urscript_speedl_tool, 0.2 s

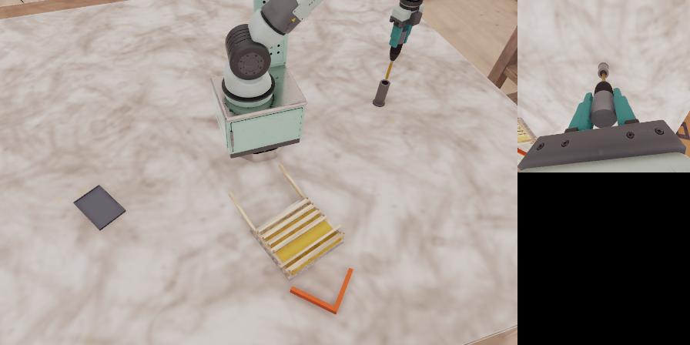R 477 735 1159, 1 100 -1, 83 0 55, 36. Camera 1010, 0 78 62, 100 0 0

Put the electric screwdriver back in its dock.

speedl(in_tool([-0.002, -0.001, 0.013, 0.00, 0.00, 0.00]), a=5)
rq_move(254)
